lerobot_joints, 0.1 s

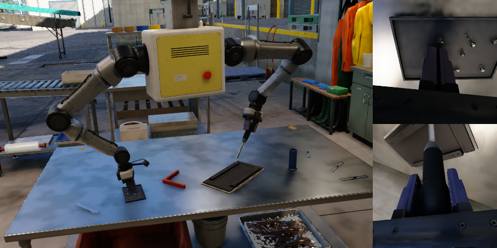R joints 18 89 -74 117 97 -45 7, 181 -412 207, -26 41 -87, 4 -90 -43, 35. L joints 28 54 -108 109 19 -42 -14, 143 249 25, -4 -18 -98, -98 22 0, 2. Torso joints 542. Base. Camera -1384 459 819, 90 -30 -31, -33 -94 -5
{"right_j1.pos": 17.8, "right_j2.pos": 89.1, "right_j3.pos": -74.0, "right_j4.pos": 117.2, "right_j5.pos": 97.1, "right_j6.pos": -45.3, "right_j7.pos": 6.9, "right_grip.pos": 37, "left_j1.pos": 27.7, "left_j2.pos": 53.9, "left_j3.pos": -108.1, "left_j4.pos": 108.8, "left_j5.pos": 19.1, "left_j6.pos": -41.6, "left_j7.pos": -14.1, "left_grip.pos": 2, "t1.pos": 541.8, "forward.pos": 0.0, "left.pos": 0.0, "turn_left.pos": 0.0}

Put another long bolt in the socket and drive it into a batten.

{"right_j1.pos": 19.5, "right_j2.pos": 89.6, "right_j3.pos": -72.1, "right_j4.pos": 121.1, "right_j5.pos": 94.6, "right_j6.pos": -47.8, "right_j7.pos": 15.3, "right_grip.pos": 0, "left_j1.pos": 28.5, "left_j2.pos": 54.0, "left_j3.pos": -107.5, "left_j4.pos": 112.2, "left_j5.pos": 17.4, "left_j6.pos": -45.1, "left_j7.pos": -14.2, "left_grip.pos": 4, "t1.pos": 541.8, "forward.pos": 0.0, "left.pos": 0.2, "turn_left.pos": 0.0}
